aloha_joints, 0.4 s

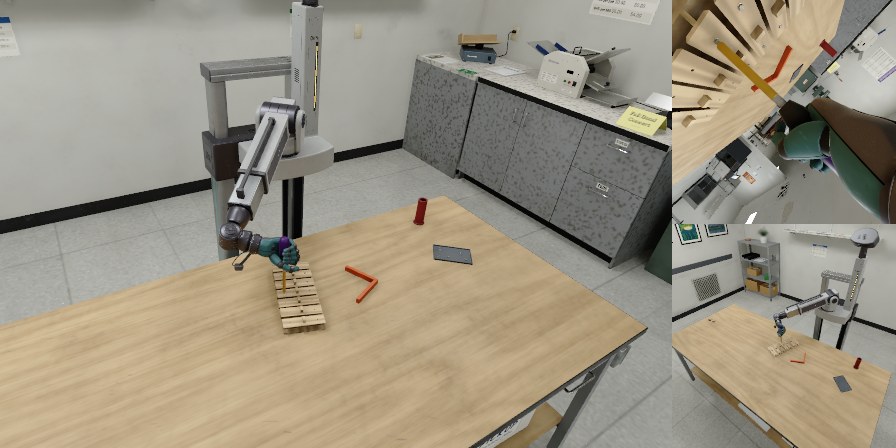R joints 42 72 112 76 -90 155, 630 -225 934, 96 26 -11, -28 93 -23, 0, tips 36 65 101, 19 31 73, 5 29 74, -9 26 68, -20 28 67. Torso joints 675. Base. Camera 1591 -749 1815, -69 47 -55, 53 85 6
[0.731, 1.262, 0.112, 1.333, -1.566, 2.706, 0.00, 0.036, 0.065, 0.101, 0.019, 0.031, 0.073, 0.005, 0.029, 0.074, -0.009, 0.026, 0.068, -0.020, 0.028, 0.067, 0.675, 0.000, 0.000, 0.000]

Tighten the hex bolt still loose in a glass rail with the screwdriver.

[0.731, 1.259, 0.111, 1.329, -1.565, 2.706, 0.00, 0.035, 0.067, 0.100, 0.020, 0.030, 0.069, 0.005, 0.029, 0.074, -0.009, 0.026, 0.064, -0.017, 0.029, 0.053, 0.675, 0.000, 0.000, 0.000]
